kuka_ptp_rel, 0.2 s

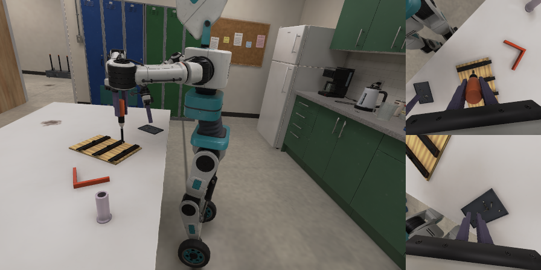R joints 89 34 -121 86 -60 61 10, 411 -145 66, -32 26 -91, 39 -84 -38, 17. L joints 86 52 -82 114 89 -96 43, 415 216 230, 0 0 -100, 33 95 0, 35. Torso joints 409. Base. Camera -101 1124 578, 11 -91 -40, -98 -16 11

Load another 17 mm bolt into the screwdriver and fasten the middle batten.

R: PTP_REL {A1 5.77, A2 -1.36, A3 -4.78, A4 8.12, A5 -9.76, A6 -4.48, A7 23.95}
R: GRIP(9.7)
L: PTP_REL {A1 0.33, A2 5.04, A3 0.86, A4 -0.13, A5 0.81, A6 -0.66, A7 -5.11}
L: GRIP(25.2)
SET_torso({t1 -11.1})
